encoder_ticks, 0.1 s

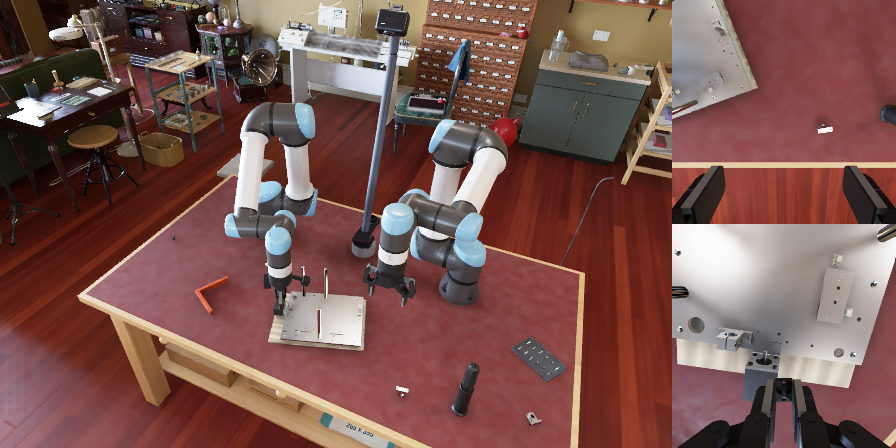R joints 22 13 112 125 91 84, 487 -105 106, 0 -2 -100, 88 48 -1, 12. L joints 4 -6 101 95 90 4, 498 259 314, 2 0 -100, 0 100 0, 85. Camera 1371 488 1252, -72 -33 -61, -42 91 2
2300,2201,3326,3470,3079,3000,12,2090,1982,3192,3126,3073,2090,85

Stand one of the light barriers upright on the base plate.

2347,2253,3269,3467,3073,3098,7,2089,1981,3192,3126,3072,2089,85
